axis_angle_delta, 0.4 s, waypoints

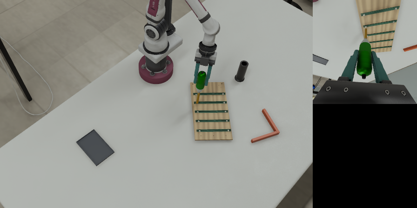R 283 -18 192, 18 -30 -94, 86 51 0, 35. Camera 769 -769 1345, -39 39 -83, 71 71 0

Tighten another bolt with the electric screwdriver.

position: -0.5 0.6 -0.5; gripper: 0.0
